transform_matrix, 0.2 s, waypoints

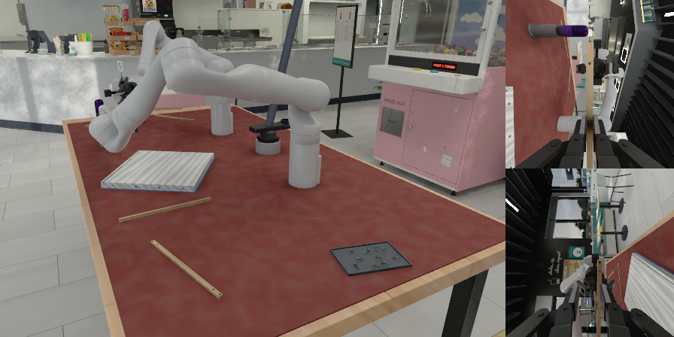R 508 -201 223, 43 90 0, 0 0 -100, 30. L 484 -73 202, -42 -91 -1, -1 -1 100, 8. Camera 730 1251 489, -44 -82 -36, -88 47 0
right matrix: 0.902 -0.003 0.432 0.508 -0.432 -0.003 0.902 -0.201 -0.001 -1.000 -0.004 0.223; gripper: 0.030
left matrix: 0.908 -0.006 -0.419 0.484 -0.419 -0.011 -0.908 -0.073 0.000 1.000 -0.012 0.202; gripper: 0.008

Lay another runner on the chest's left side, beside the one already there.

right matrix: 0.902 -0.004 0.432 0.506 -0.431 -0.042 0.901 -0.231 0.015 -0.999 -0.040 0.259
left matrix: 0.907 -0.078 -0.413 0.490 -0.420 -0.130 -0.898 -0.048 0.016 0.988 -0.151 0.193; gripper: 0.000
